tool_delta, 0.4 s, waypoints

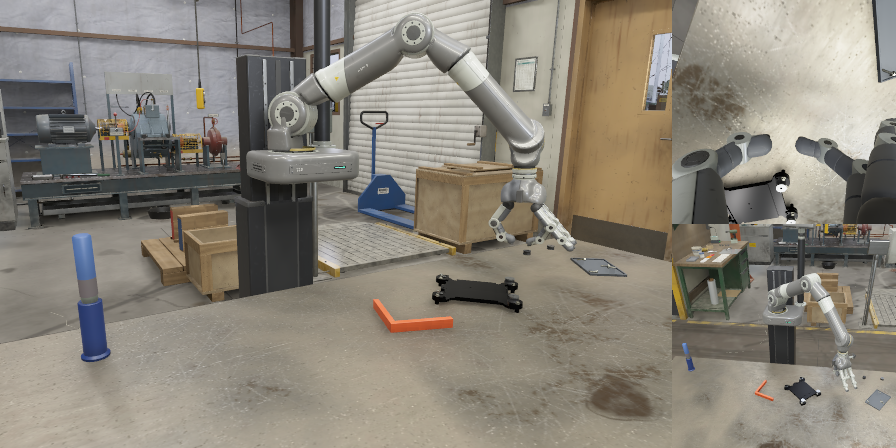R 500 342 1277, 2 100 -3, 87 -4 -49, 27, tips 0 -27 158, 30 123 159, 0 24 160, -30 122 159. Base. Camera 426, 0 22 98, 100 0 0

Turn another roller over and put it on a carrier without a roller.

R649494513500501500499t500500500i500504497m500500500r500504496 B500500500
